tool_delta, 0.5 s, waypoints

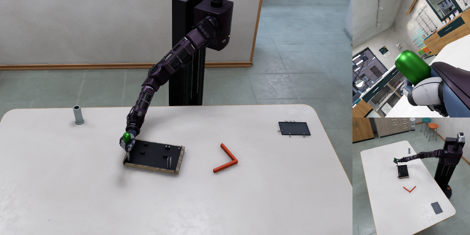R -177 1153 1094, 48 10 -87, -87 -8 -49, 0, tips 30 54 86, 17 31 58, 5 29 58, -8 26 54, -19 25 52. Base. Camera 1328, 0 66 75, 100 -1 0

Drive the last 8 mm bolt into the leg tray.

R505492470498522494500t499501498i501508488m500511492r498510492l500508487 B500500500
